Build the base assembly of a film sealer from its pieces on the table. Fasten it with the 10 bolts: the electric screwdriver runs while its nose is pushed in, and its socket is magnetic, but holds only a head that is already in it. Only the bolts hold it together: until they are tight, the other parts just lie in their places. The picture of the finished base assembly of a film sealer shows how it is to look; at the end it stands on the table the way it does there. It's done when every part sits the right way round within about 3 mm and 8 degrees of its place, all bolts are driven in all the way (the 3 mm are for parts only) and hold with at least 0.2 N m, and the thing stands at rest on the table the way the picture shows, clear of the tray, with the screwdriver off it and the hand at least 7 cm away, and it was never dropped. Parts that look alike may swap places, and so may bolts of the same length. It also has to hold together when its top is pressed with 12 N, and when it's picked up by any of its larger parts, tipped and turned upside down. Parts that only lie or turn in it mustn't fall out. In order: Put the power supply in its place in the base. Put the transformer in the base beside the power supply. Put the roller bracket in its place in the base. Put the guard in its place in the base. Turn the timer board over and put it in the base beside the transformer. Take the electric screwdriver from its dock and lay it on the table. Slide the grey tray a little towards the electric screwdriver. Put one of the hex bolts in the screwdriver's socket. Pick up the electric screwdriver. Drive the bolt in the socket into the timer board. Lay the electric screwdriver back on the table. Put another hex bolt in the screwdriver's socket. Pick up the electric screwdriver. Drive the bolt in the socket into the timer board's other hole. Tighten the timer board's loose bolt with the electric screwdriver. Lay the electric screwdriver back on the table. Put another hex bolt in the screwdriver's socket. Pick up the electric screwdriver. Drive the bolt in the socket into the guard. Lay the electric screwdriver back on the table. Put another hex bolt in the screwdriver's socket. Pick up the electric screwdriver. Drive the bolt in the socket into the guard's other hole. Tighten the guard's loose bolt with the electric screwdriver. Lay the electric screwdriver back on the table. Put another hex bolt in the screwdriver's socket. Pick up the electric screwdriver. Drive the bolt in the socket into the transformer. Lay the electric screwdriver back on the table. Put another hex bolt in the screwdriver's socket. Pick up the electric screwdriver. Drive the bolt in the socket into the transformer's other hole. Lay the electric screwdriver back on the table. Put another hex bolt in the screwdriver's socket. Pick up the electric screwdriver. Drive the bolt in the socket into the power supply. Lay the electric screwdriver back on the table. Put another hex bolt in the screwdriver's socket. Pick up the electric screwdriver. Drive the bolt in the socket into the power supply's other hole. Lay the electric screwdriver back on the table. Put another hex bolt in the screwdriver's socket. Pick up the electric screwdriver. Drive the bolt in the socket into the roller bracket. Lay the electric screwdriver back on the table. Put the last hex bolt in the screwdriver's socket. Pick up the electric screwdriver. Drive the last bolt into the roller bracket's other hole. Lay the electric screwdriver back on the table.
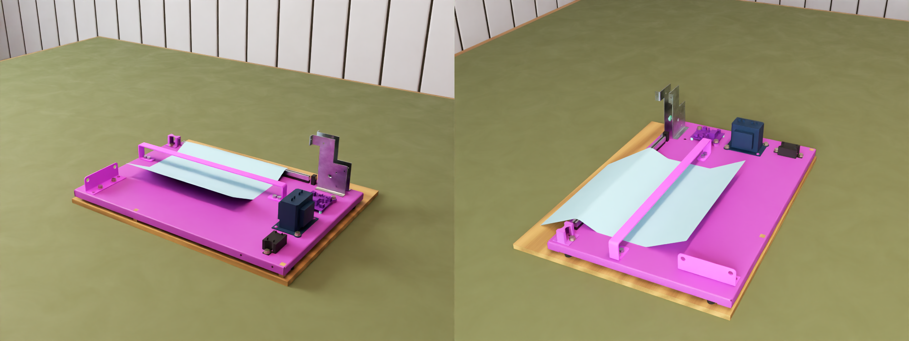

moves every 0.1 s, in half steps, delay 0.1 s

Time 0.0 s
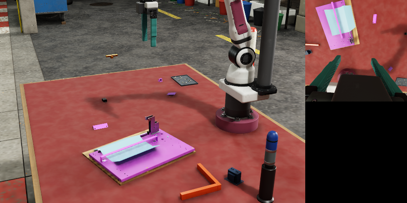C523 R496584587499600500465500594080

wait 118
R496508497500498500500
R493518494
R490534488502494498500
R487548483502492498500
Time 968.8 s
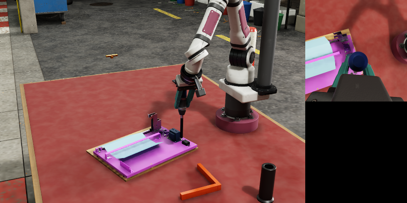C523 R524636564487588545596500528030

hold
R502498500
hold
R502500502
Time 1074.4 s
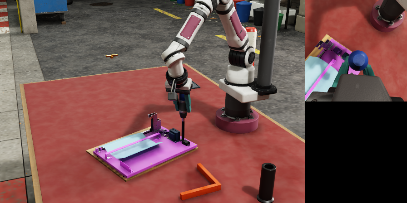C523 R525637559518588543593499464030

hold
R498500500
R498500498
hold
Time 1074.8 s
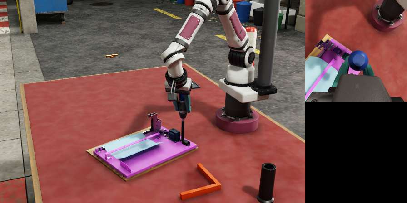C523 R525637559518588544593499464030

R500498498
hold
R500498500
R502500502
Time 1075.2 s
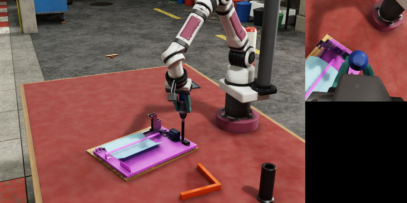C523 R525637559517588544593499464030

hold
R502500502
R500500502
hold
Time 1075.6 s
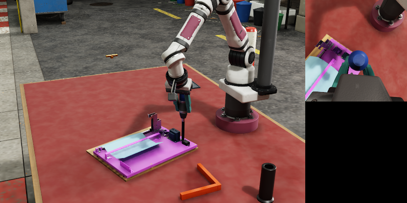C523 R525637559517588543593499464030

hold
R500498500
hold
hold
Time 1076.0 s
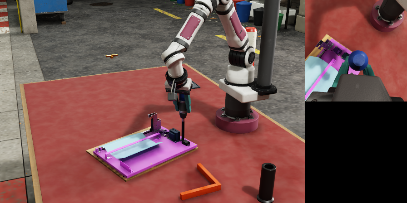C523 R525637559517588544593499464030

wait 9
R502496502
hold
R502498502
hold
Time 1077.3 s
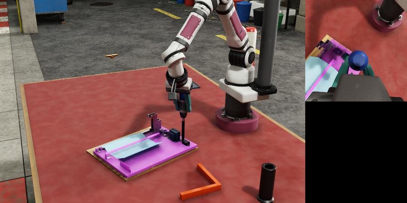C523 R526636559517588544593499464030

hold
R500500500
R500502500
hold
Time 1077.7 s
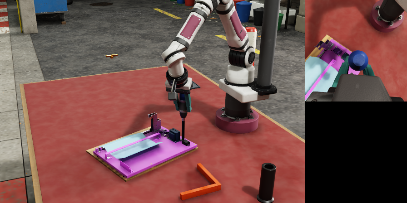C523 R526637559517588543593499464030

hold
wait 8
R500500502
R498500502
R496500499
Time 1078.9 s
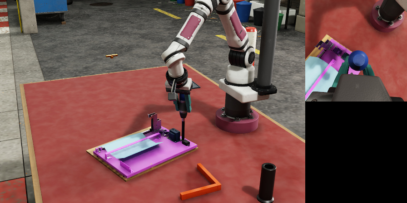C523 R525637559518588543593499464030

hold
R498500498
hold
R498500498
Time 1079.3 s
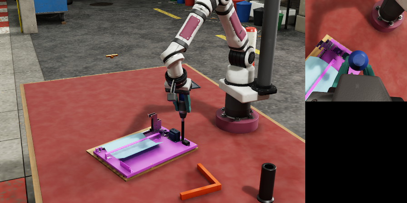C523 R525637559518588544593499464030

R498500498
hold
R500500498
R502498498
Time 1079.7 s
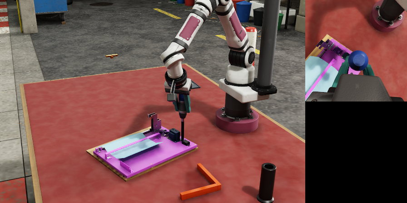C523 R525637558517588544593499464030

R504498501
hold
R502500502
hold
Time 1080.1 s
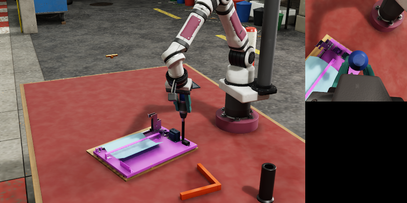C523 R526637559517588544593499464030

R502500502
R499500504
R499500504
hold
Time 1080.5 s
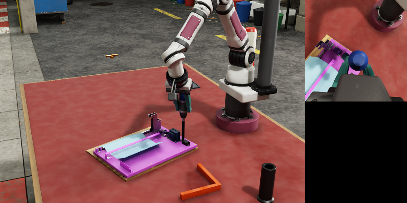C523 R526637559518588543593499464030

R500500500
hold
R498500498
hold
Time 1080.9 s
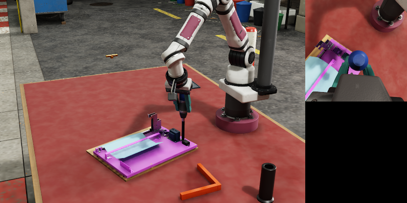C523 R525637559518588544593499464030

R498500498
R500498500
hold
hold
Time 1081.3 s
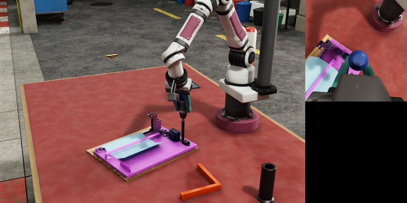C523 R525637559517588544593499464030

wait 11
R500496500
R500494500
R500494500
R500494500
hold
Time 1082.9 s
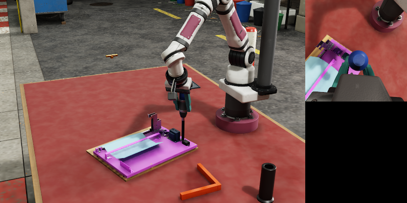C523 R525636559517588544593499464030

hold
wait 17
R500496500
R500494500
R500492500
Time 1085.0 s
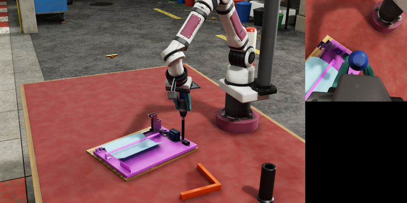C523 R525635559517588544593499464030

R498490498
R498488498
R500484500
R502482500
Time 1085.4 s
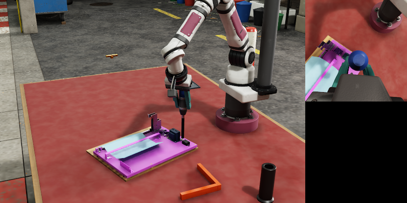C523 R525633559517588544593499464030

R502482500
R500488500
hold
R498500502
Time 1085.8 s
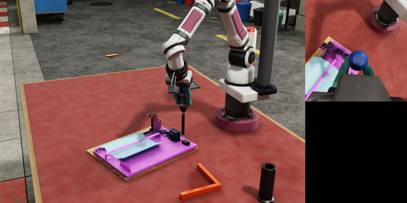C523 R525630559517588544593499464030

R498504502
R500506500
R500506500
R500504500
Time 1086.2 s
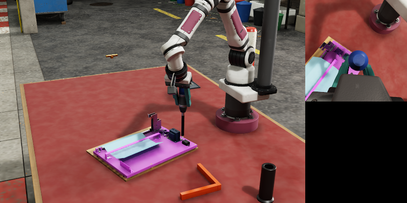C523 R525632559517588544593499464030

hold
hold
hold
hold
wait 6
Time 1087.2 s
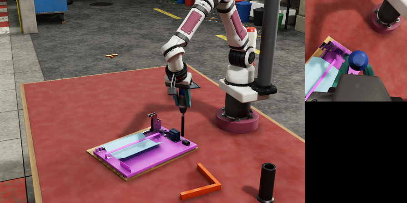C523 R525632559517588544593499464030

hold
hold
hold
hold
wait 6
